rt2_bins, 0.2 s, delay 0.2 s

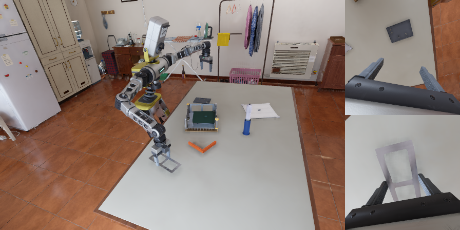R 359 -593 54, 0 0 -100, 33 95 0, 81. L 367 355 273, -1 0 -100, -87 50 0, 97. Base. Camera 818 -1332 873, -38 77 -52, 92 39 -9

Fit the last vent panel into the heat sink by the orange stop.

0 129 161 141 128 128 128 92 128 99 129 128 128 128 29 128 128 128
